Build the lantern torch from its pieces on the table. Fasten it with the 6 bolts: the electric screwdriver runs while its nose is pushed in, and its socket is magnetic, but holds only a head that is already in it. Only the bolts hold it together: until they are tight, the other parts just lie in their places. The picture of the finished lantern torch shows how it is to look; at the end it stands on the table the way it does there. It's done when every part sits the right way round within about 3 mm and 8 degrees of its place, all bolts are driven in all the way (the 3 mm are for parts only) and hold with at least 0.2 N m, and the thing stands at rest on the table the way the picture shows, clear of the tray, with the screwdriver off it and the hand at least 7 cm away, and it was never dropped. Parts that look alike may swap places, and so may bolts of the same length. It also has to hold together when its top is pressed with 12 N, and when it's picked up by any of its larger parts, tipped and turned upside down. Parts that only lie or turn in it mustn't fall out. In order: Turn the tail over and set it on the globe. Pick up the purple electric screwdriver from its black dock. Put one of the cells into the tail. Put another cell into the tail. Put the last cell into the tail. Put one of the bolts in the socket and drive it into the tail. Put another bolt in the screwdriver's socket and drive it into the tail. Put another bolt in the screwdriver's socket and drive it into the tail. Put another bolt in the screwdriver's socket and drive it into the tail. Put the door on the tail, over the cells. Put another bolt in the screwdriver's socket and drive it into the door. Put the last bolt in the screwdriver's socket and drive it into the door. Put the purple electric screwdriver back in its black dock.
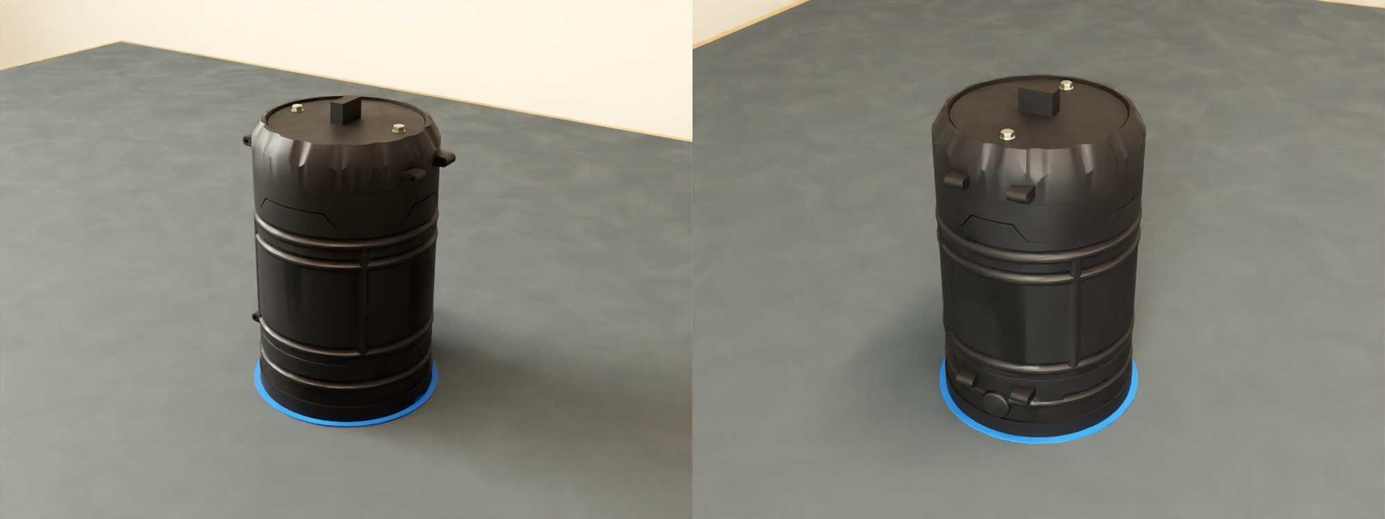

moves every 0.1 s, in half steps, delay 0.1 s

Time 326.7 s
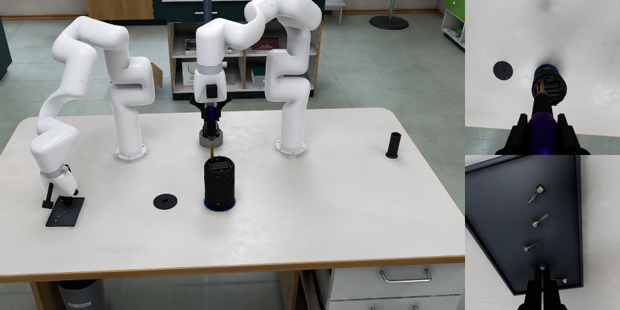C534 R357776589505597523402500521002e395646642 L484698600501600500599499514035e554640680

hold
L500502500
hold
L502502500
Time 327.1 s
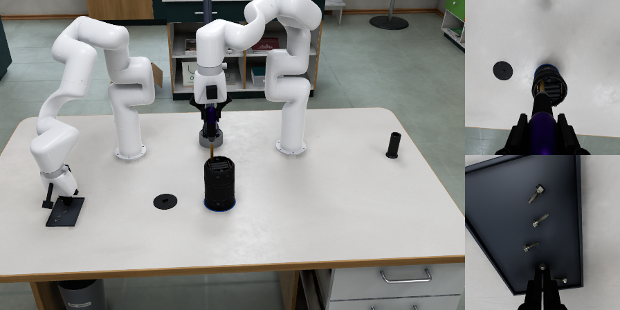C534 R357776589505597523402500521002e395646642 L484699600500600500599500514035e554640680

L502502501
hold
L499500502
hold
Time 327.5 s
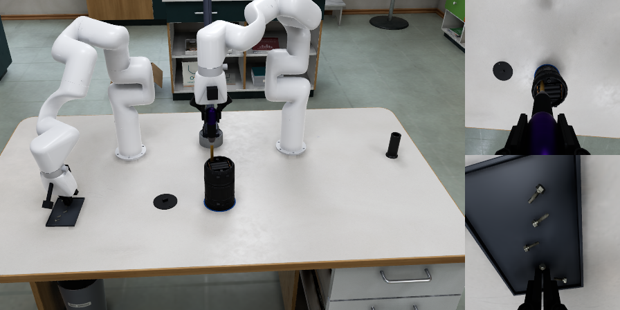C534 R357776590505597523402500521002e395646642 L484699600500600500599500514035e554640681

L496502501
L498502499
L500502498
L500500498
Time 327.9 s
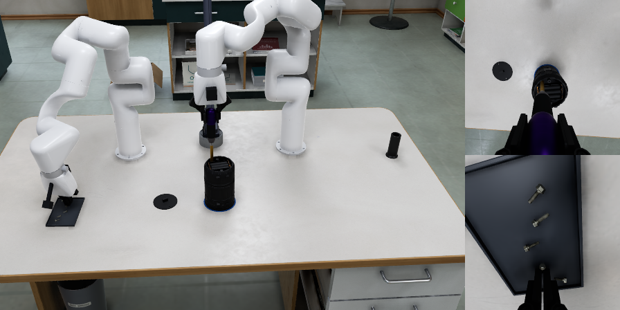C534 R357776590505597523402500521002e395646642 L483700600501600500599499514035e554640680

hold
L501500498
L504500499
hold
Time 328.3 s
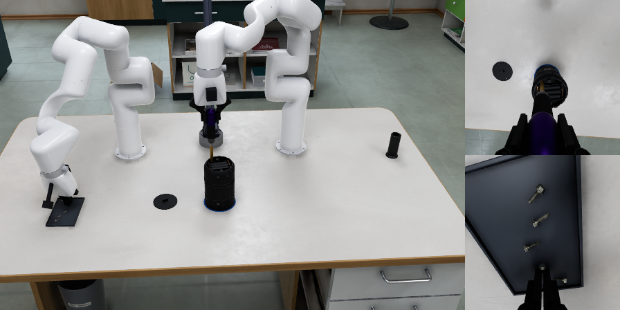C534 R357776590505597523402500521002e395646642 L483700600500600500599500514035e554640680

L502502501
hold
L498502500
hold
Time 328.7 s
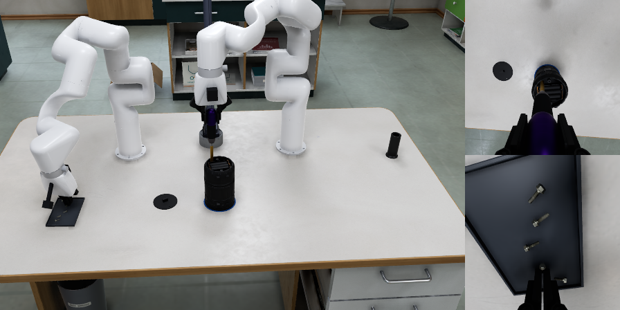C534 R357776590505597523402500521002e395646642 L484700600500600500599500514035e554640680

hold
hold
Le507500496
hold
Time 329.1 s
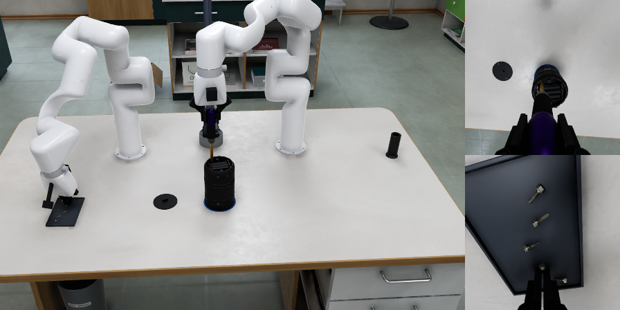C534 R357776590505597523402500521002e395646642 L484700600500600500599500514035e554640680

hold
hold
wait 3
L500506500
L500508500
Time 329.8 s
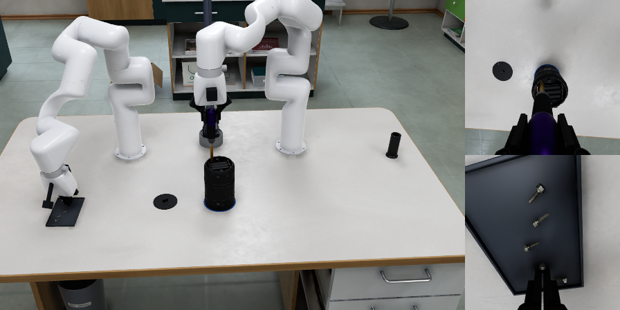C534 R357776590505597523402500521002e395646642 L484700600500600500599500514035e555640679

L500508502
L500508502
L500510500
L500510500
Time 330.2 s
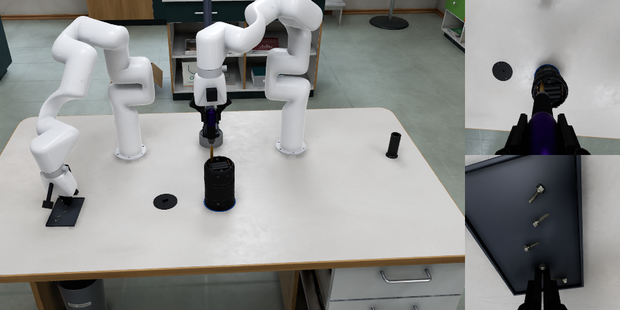C534 R357776590505597523402500521002e395646642 L484701600500600500599500514035e555640679

hold
hold
L500510500
hold
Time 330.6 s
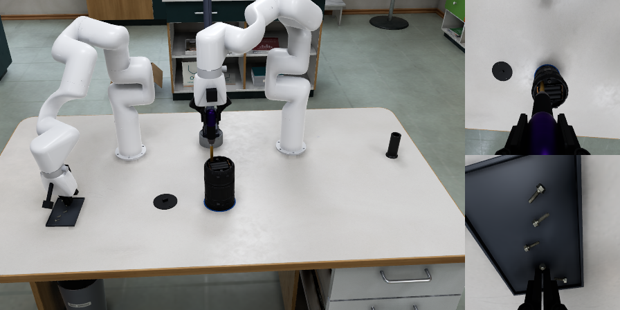C534 R357776590505597523402500521002e395646642 L483701600500600500599500514035e555640679

L502512500
hold
hold
hold
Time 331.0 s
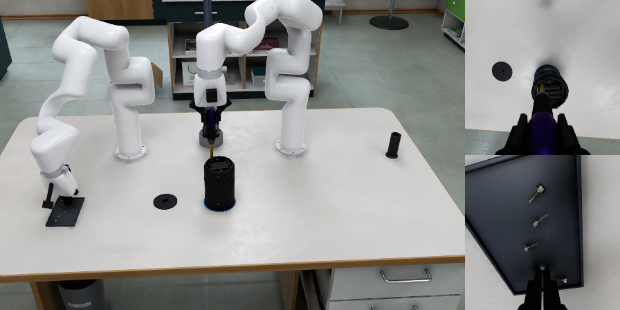C534 R357776590505597523402500521002e395646642 L484701600500600500599500514035e555640679

L500510502
hold
hold
L500510500
